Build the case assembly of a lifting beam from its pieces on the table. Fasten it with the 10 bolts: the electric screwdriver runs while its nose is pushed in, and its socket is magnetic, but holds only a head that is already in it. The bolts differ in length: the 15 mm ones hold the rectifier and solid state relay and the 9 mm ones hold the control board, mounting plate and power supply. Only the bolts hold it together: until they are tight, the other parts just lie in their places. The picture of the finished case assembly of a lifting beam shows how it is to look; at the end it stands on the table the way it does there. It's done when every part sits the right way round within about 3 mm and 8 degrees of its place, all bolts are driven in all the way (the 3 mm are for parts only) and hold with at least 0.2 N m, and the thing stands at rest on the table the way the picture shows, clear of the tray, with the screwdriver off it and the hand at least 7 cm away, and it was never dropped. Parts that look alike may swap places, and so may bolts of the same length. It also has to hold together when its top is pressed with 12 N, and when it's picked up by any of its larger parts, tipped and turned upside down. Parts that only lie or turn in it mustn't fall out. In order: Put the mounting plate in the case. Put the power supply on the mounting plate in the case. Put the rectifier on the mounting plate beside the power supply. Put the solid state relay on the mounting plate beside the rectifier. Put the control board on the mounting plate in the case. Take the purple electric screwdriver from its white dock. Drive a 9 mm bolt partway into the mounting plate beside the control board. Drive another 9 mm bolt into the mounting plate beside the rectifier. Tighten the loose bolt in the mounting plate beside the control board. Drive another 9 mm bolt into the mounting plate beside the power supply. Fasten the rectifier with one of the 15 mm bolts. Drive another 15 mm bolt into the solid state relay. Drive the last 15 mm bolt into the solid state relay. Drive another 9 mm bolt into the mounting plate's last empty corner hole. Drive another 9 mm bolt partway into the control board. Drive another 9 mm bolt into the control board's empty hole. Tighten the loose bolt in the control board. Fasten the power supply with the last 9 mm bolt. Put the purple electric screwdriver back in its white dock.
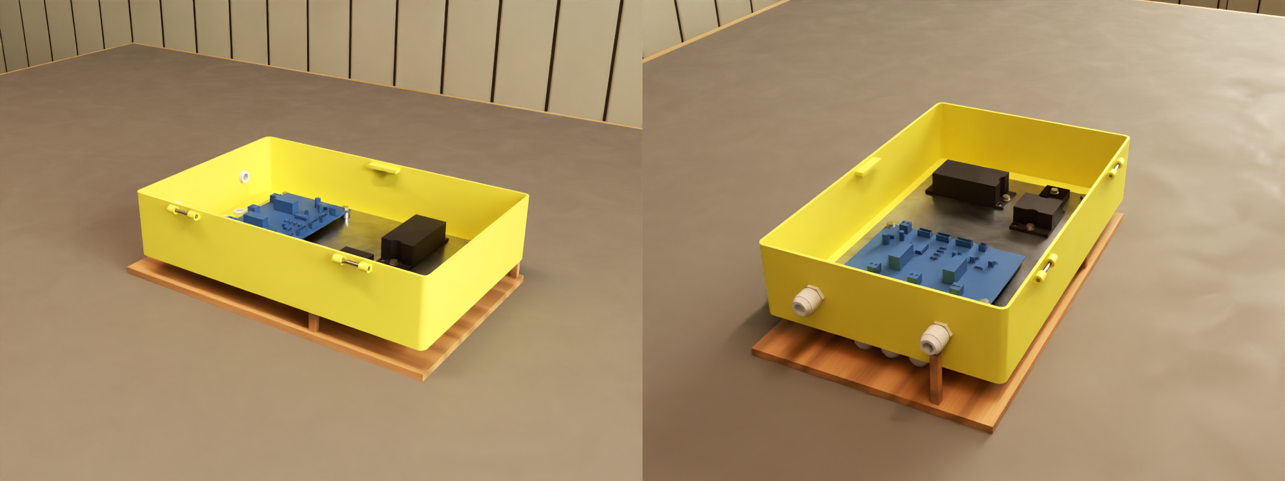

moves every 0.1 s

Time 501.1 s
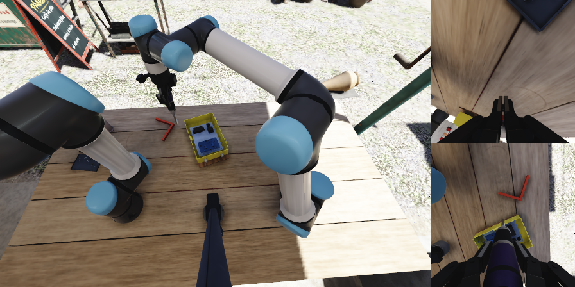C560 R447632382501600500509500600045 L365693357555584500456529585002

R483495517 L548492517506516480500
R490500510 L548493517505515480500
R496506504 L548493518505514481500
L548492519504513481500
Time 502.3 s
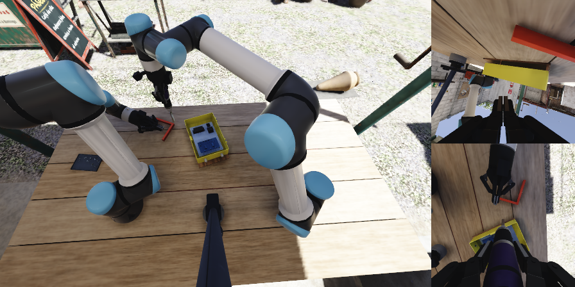C560 R443633385500600500509500600044 L427683380591528471522525594002

L541493517500502492500
L532495513500500495500
L522497508
L511498505
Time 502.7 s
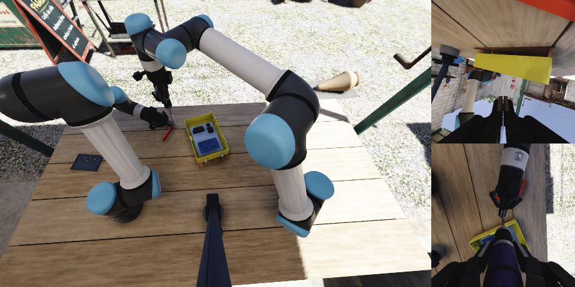C560 R443633385500600500509500600044 L440680385593523470524524594002

hold
hold
hold
L500500500
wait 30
R500499500
R499500499
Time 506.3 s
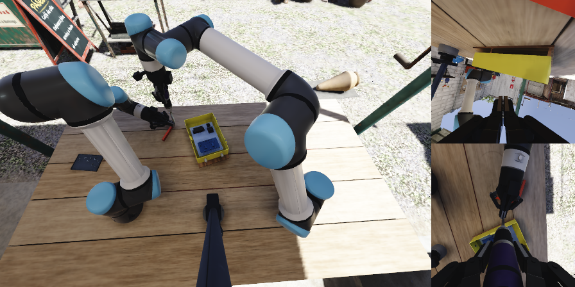C560 R443633385500600500509500600044 L440680385593523471524524594002

R499501498
R499502499
R500502500
R500502500
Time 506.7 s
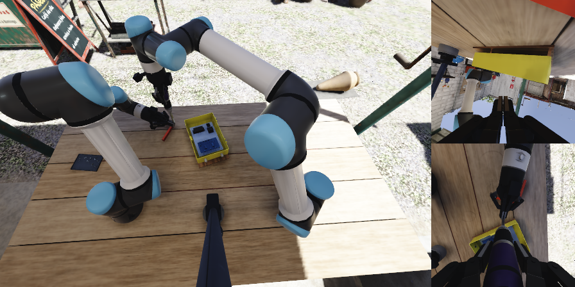C560 R443634385500600500509500600044 L440680385593523471524524594002

R500501499
R500501499
R501501500
R501501500
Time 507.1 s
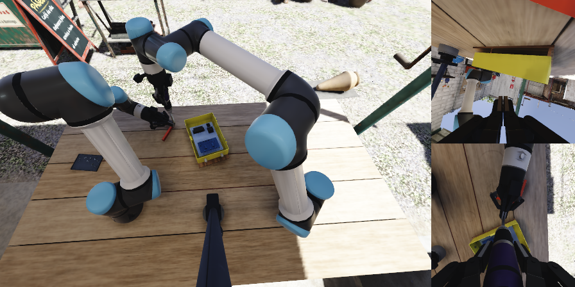C560 R443635385500600500509500600044 L440680385593523471524524594002

R500501500
R499502500
R500499500
hold
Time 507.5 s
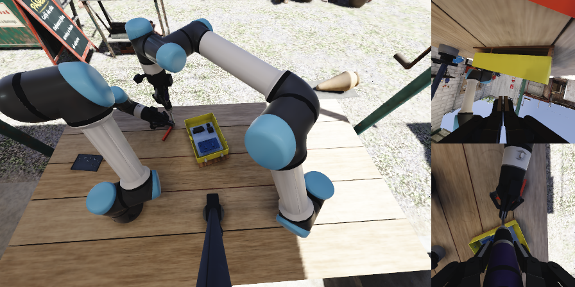C560 R443635385500600501509499600044 L440680385593523471524524594002

hold
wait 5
R500500499
hold
R499501499
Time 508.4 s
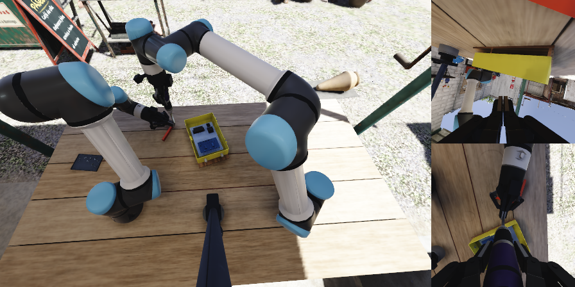C560 R443635385500600501509499600044 L440680385593523471524524594002

hold
R500500501
R501500502
R501500502
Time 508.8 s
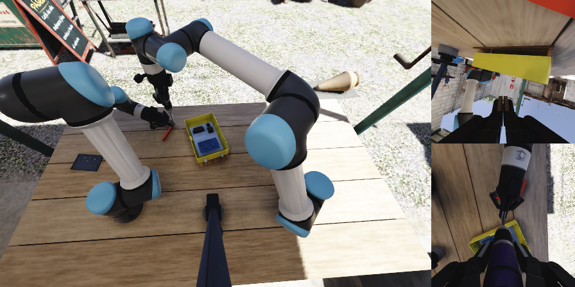C560 R443636385500600500509500600044 L440680385593523471524524594002

R500500502
hold
hold
L500499500505500498500
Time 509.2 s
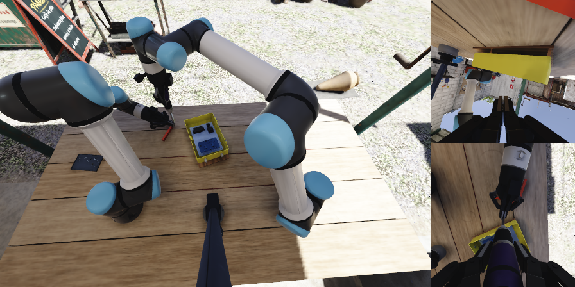C560 R443636385500600499509500600044 L440680385593523471524523594002

R500500499 L501500501511500495500
R500500498 L501500502515500494500
L500500502515500495500
L500499502510500498500
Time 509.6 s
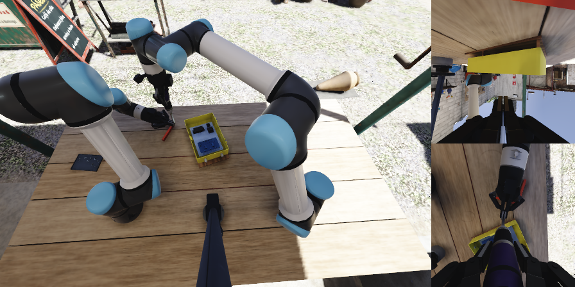C560 R443636385500600501509499600044 L440681386594522476525501597002

hold
R499499499
hold
hold
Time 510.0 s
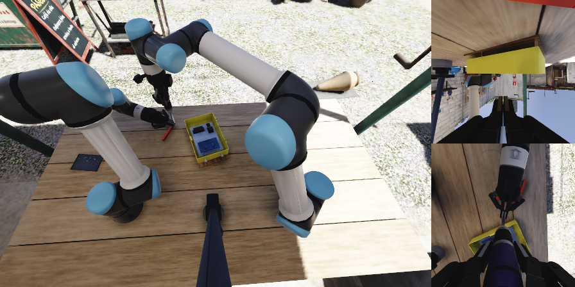C560 R443636385501600501509499600044 L440680386594523476525500597002

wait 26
R500498500
R500495500
R500491500
R500489500
R500492500
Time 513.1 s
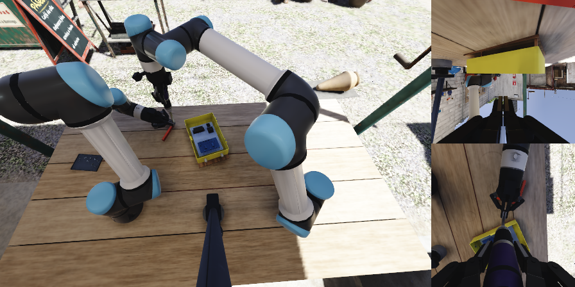C560 R443633385500600500509500600044 L440680386594522476525500597002

hold
L500501500
hold
hold
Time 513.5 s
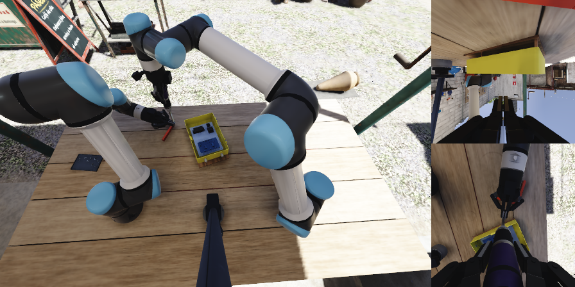C560 R443632385500600500509500600044 L440681386594522476525500597002

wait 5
R500496500
R500492500
R500489500 L497500500
R500487500 L489500502
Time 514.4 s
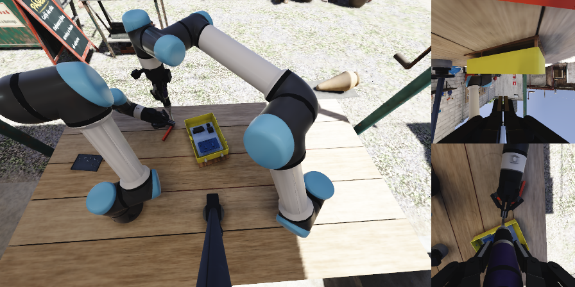C560 R443630385500600500509500600044 L440681386594523476525500597002

R500489500 L480501502
L473503498500500500500
L466505492500499502500
L457506486499498506500
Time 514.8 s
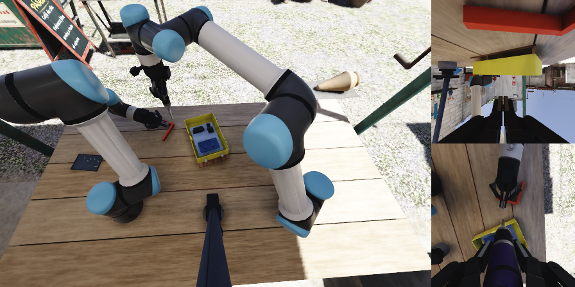C560 R443627385500600500509500600044 L428682385595523477523500597002

L453507482498497510500
L452507480497495514500
L453508480497493516500
L452508480496491518500
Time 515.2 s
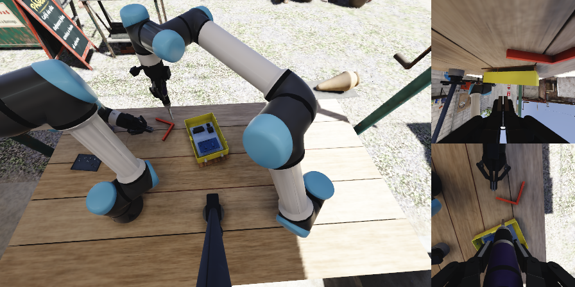C560 R443627385500600500509500600044 L408685377591539484514507599002

L451508480495490518500
L452508480494489519500
L452508480493488519500
L452508480493486520500
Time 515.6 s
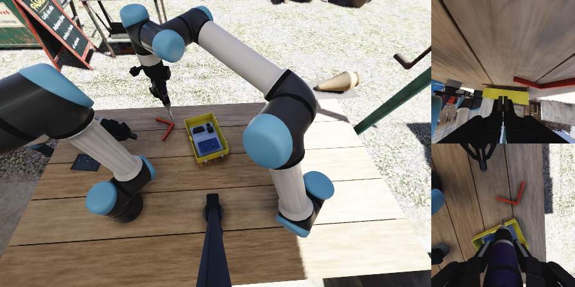C560 R443627385500600500509500600044 L386689368580560495494517598002

L451508480493485520500
L451509480492484520500
L450509481491482520500
L450508481491480520500
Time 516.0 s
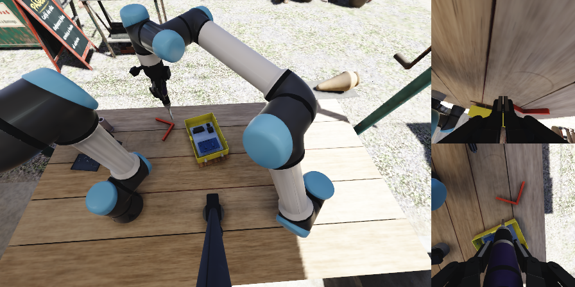C560 R443627385500600500509500600044 L365693359560580504464522591002

L451508480491479520500
L450507480491478520500
L450507480490476520500
L450507480490475519500
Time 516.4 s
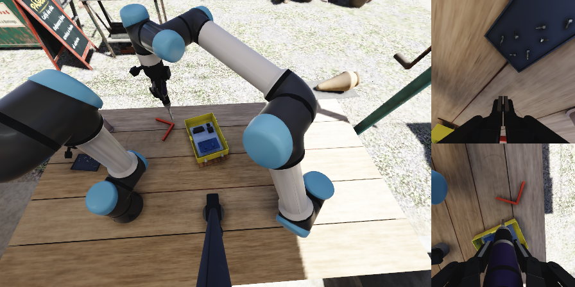C560 R443627385500600500509500600044 L344696350534594508431519570002

L449507479491475519500
L450506479491475519500
L451506479492477517500
L453507480495483513500
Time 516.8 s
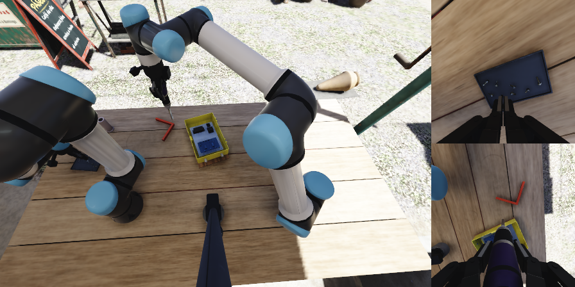C560 R443627385500600500509500600044 L322699341508600503408506539002

L460508483497489508500
L470509488498495505500
L482510494
L492511497
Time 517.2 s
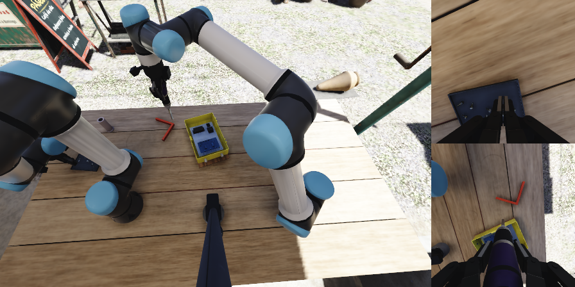C560 R443627385500600500509500600044 L309703335500600501404500530002

L498510499
L500505500
hold
hold
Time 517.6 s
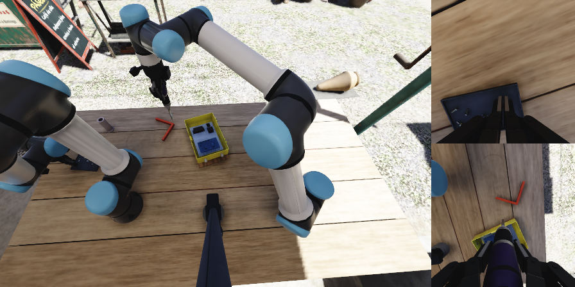C560 R443627385500600500509500600044 L308705335500600500404500530002

L500500501500499500500
hold
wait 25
L500501500
L499503500
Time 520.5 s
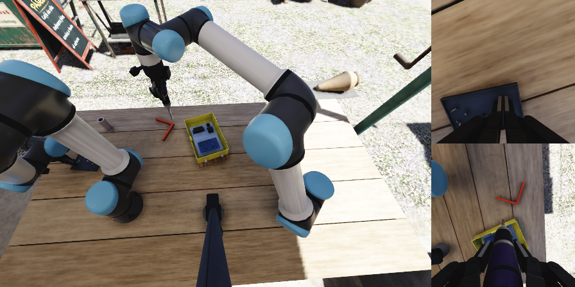C560 R443627385500600500509500600044 L308706335500600500404500529002

L499506500
L499507500
L500506500
hold
